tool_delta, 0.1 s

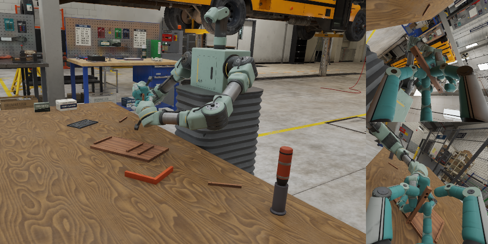R -184 293 1470, 15 0 -99, -99 0 -15, 33, tips 0 -25 132, 21 13 132, -20 13 132. L -177 332 1483, -22 1 97, -97 0 -22, 5, tips 0 15 132, 7 -5 131, -5 -5 132. Base. Camera 502, 1 27 96, 100 -4 0

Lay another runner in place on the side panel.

R500500499500500500501t500500500i501500501m499500500 L500500500500500500495t500492496i491506493m508508492 B500500500
